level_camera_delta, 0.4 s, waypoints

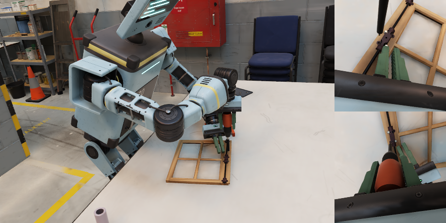R 178 589 1079, 0 100 1, -98 0 21, 38. L 150 722 1109, 9 57 -81, -99 0 -11, 7. Base. Camera 755, -5 42 91, 99 11 0

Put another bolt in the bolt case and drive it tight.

R500509500500500500462 L499504499500500500501 B500500500
